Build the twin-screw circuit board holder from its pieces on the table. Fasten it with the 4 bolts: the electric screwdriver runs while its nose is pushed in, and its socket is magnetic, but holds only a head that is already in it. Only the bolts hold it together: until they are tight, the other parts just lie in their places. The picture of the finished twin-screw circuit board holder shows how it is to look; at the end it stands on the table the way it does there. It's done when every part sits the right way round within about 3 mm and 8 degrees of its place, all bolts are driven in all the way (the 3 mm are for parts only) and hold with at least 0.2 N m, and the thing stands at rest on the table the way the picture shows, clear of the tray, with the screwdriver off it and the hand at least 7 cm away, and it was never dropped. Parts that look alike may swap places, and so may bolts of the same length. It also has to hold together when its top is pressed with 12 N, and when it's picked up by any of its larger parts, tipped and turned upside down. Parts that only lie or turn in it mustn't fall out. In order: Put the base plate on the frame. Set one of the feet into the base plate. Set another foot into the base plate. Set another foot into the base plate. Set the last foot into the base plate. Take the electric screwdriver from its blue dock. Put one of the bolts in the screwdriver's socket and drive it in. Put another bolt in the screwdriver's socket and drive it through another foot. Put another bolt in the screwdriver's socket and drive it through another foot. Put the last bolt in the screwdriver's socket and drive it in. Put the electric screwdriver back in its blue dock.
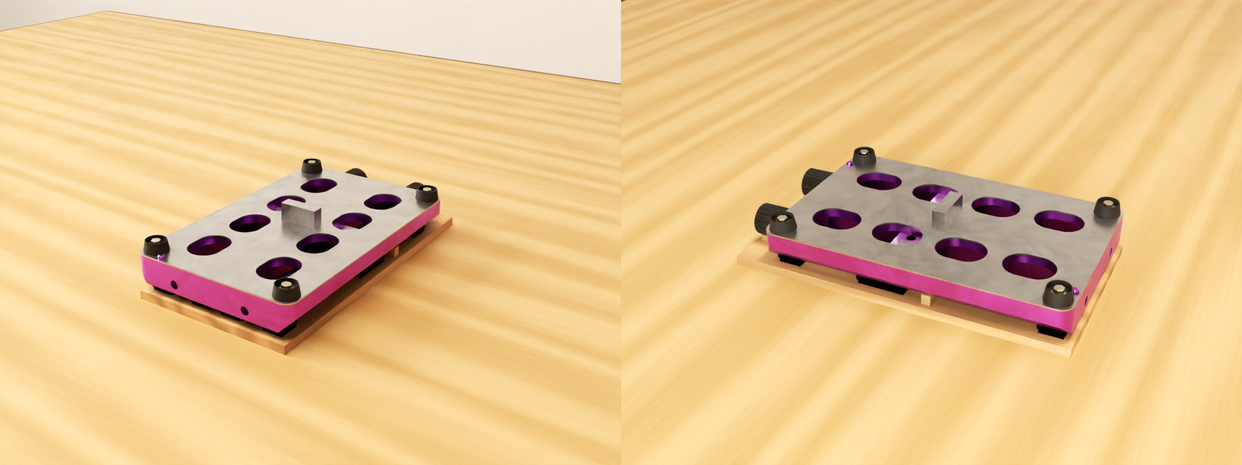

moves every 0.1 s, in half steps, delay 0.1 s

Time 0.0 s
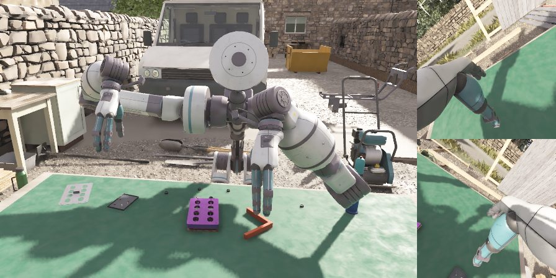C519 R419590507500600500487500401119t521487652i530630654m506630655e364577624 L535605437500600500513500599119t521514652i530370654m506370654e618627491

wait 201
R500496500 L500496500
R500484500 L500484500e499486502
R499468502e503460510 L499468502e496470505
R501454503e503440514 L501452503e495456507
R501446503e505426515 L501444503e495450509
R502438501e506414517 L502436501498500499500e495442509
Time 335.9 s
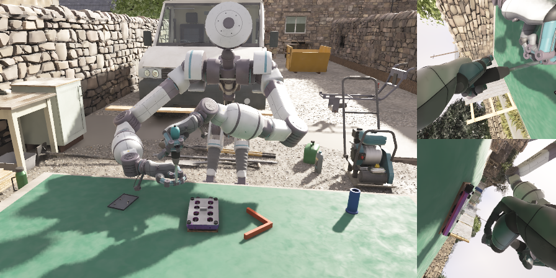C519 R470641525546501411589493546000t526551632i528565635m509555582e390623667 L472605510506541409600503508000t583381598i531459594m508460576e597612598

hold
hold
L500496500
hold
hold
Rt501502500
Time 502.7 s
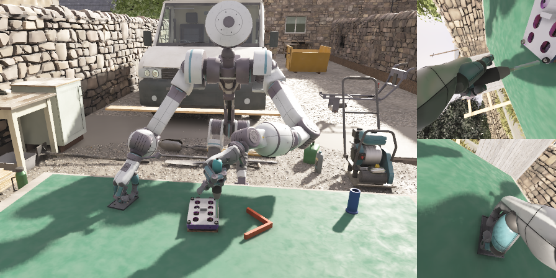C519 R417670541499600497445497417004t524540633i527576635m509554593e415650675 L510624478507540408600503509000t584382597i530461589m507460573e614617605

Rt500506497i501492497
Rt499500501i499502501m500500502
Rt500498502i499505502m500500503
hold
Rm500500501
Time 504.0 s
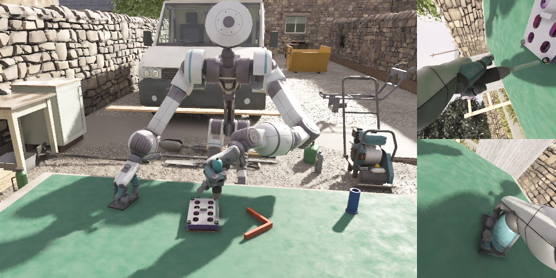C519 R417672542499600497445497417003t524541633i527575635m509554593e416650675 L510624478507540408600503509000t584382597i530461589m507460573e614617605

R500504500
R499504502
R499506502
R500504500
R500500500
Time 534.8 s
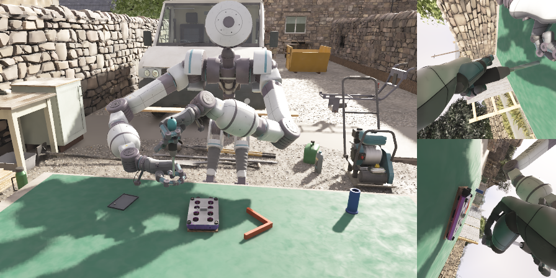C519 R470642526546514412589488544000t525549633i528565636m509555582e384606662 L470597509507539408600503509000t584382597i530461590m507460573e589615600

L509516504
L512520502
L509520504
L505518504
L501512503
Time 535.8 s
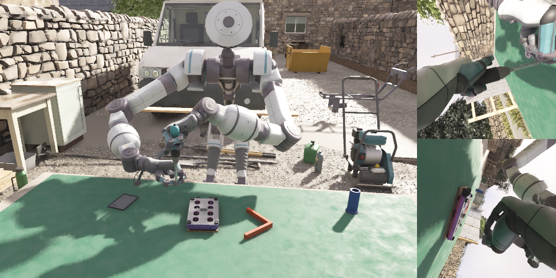C519 R470642526546514412589488544000t525549633i528565636m509555582e384606662 L472604510507539408600503509000t584382597i530461590m507460573e592619602

L500506500
L500508500
L502508501e504498501
L503508499
L503508499
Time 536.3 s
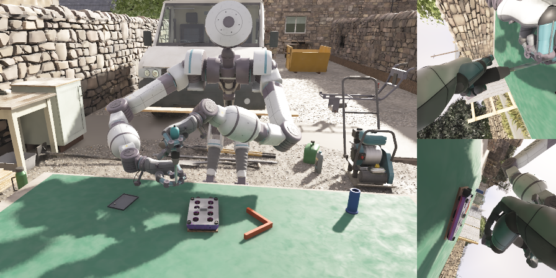C519 R470642526546515412589488544000t525549633i528565636m509555582e384606662 L472605510507540408600503509000t584382597i530461589m507460573e592620603

R500496500 L500512500
L502512501
L502512501
L502512501
R500496500 L502512501
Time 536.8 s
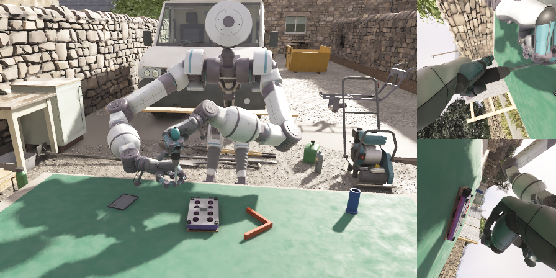C519 R470642526546514412589488544000t527549633i528565636m509555582e384606662 L472607510506541409600504509000t584381597i530461589m507460573e592620603

R500496500498500499500t498503499
R500496500494500500500
R500496500490500498500 L500506500
R499498502485500499500
R500498500484500498500
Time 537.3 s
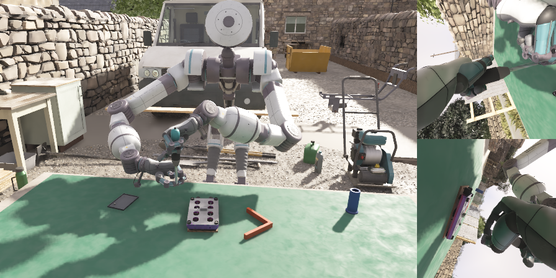C519 R470643526546510412589490545000t526549633i528565636m509555582e384608663 L472607510506541409600503509000t584381597i530461589m507460573e592620603

R500498500487500500500
R501496498492500499500
hold
R502496501498500499500
L502504501
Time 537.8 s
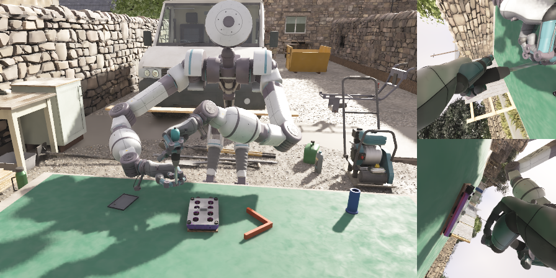C519 R470642526546502411589493546000t527549633i528565636m509555582e386612664 L472607510506541409600504509000t584381597i530461589m507460573e592620603

L500498500
L499492502
L499490502
L499492504
L499492502
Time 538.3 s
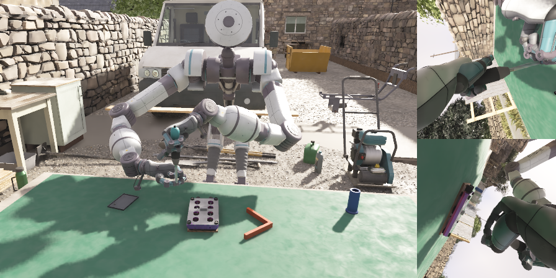C519 R470642526546501411589493546000t526549633i528565636m509555582e386612664 L472606510507540409600503509000t584382597i530461590m507460573e592619603

L499494502
L501494503
hold
hold
L499496502
hold
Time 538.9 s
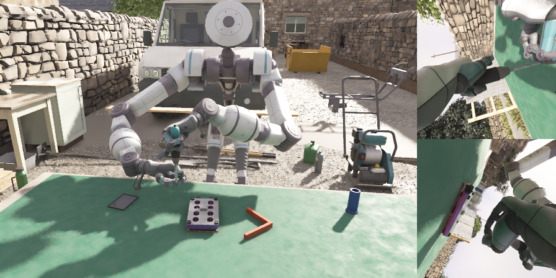C519 R470642526546502411589493546000t525550633i528565636m509555582e386612664 L472605510507539408600503509000t584382597i530461590m507460573e592619603

hold
L500496500
hold
R500500500
hold
hold
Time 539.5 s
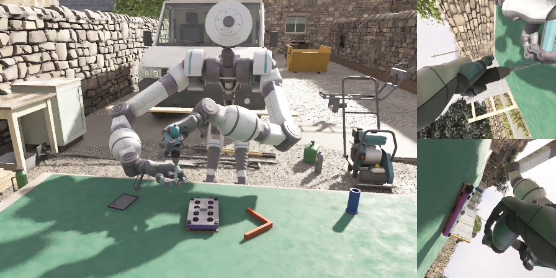C519 R470642526546502411589493546000t524550633i528565636m509555582e386612664 L472605510507539408600503509000t585382597i530461590m507460573e592619603

hold
hold
hold
hold
Rt501503498
hold
hold
hold
Rt501503499
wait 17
Ri500498499
Rt500501500i500499500
Rt500499500i500501500
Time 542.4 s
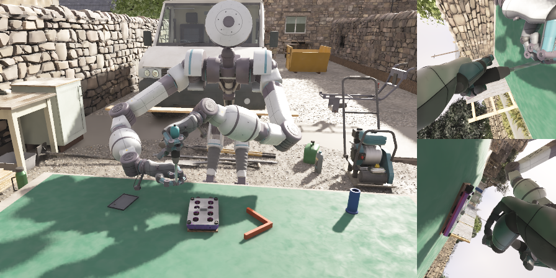C519 R470642526546502411589493546000t524550633i528565636m509555582e386612664 L472605510507539408600503509000t585382597i530461590m507460573e592619603

hold
Rt500498500i500501500
Ri500501500
Rt500497500i500503500
Rt500494500i499508500m500499503
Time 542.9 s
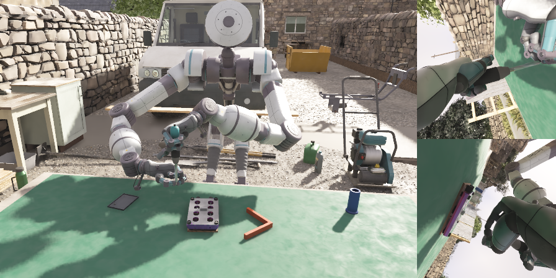C519 R470642526546502411589493546000t524548633i528566636m509555582e386612664 L472604510507539408600503509000t585382597i530461590m507460573e592619603

Rt500491500i499510500m500499506
Rt500491500i498509500m500500507
Rt500495500m500500507
hold
hold
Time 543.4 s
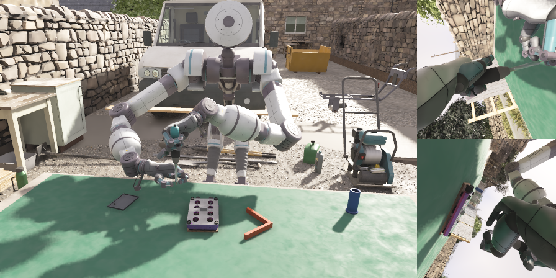C519 R470642526546502411589493546008t524538633i526578636m509554591e386612664 L472604510507539408600503509000t585382597i530461590m507460573e592619602

Rm500500501
hold
hold
Rm500500501
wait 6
B504500500
B515500500
B528500500
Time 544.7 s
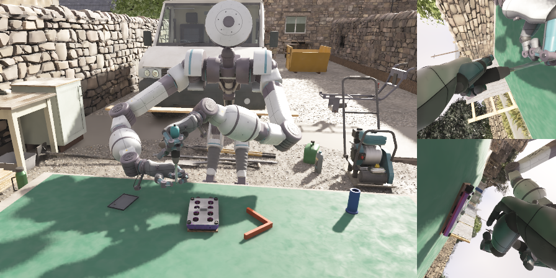C519 R470642526546502411589493546009t524537633i526578636m509554593e386612664 L472604510507539408600503509000t585382597i530461590m507460573e592619602

B533500500
B524500500
hold
hold
hold
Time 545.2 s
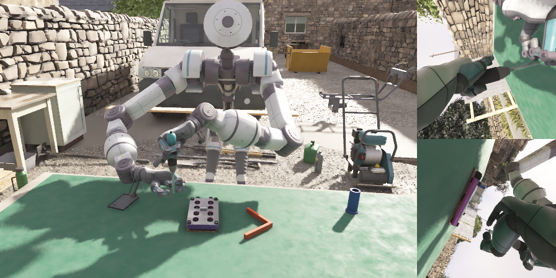C519 R469644512546503411589492546009t524537633i526578636m509554593e385612652 L470607496507540409600503509000t585382597i530461590m507460573e590619591

hold
hold
hold
hold
hold
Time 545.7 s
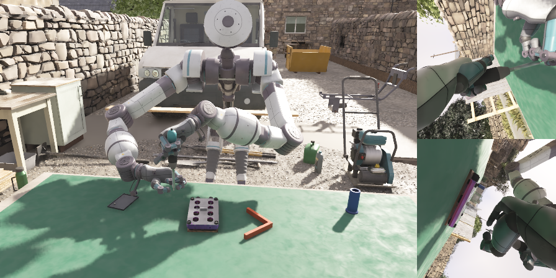C519 R469643514546502411589493546009t524537633i526578636m509554593e385612653 L470605499507540408600503509000t585382597i530461590m507460573e590619592

hold
hold
hold
hold
hold
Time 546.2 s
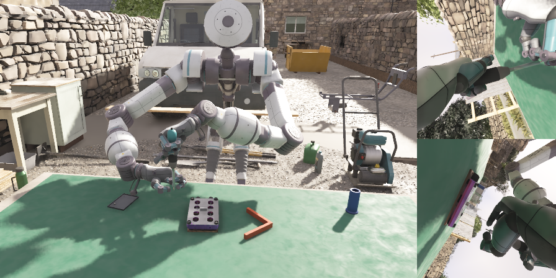C519 R469642515546502411589493546009t524537633i526578636m509554593e385612653 L470605499507539408600503509000t585382597i530461590m507460573e590619592

hold
hold
hold
hold
hold
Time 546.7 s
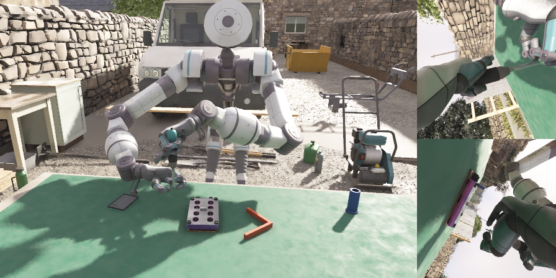C519 R469642515546502411589493546009t524537633i526578636m509554593e385612653 L470604499507539408600503509000t585382597i530461590m507460573e590619592

hold
hold
hold
hold
hold
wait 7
